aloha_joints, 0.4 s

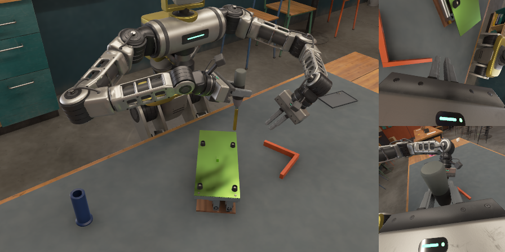R joints 66 61 -61 126 -74 35 -22, 400 -44 283, 24 91 -34, 97 -26 0, 33. L joints 73 36 -78 84 -67 89 -36, 417 96 106, -42 -43 -80, -88 -3 48, 11. Torso joints 356. Base. Camera 998 -710 785, -64 50 -59, 61 79 1
[1.269, 0.626, -1.367, 1.464, -1.175, 1.549, -0.624, 0.10, 1.147, 1.058, -1.065, 2.205, -1.291, 0.618, -0.388, 0.30, 0.356, 0.000, 0.000, 0.000]

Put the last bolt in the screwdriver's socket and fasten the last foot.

[1.290, 0.851, -1.411, 1.548, -1.211, 1.607, -0.356, 0.10, 1.148, 1.058, -1.065, 2.207, -1.293, 0.618, -0.385, 0.21, 0.356, 0.000, 0.000, 0.000]
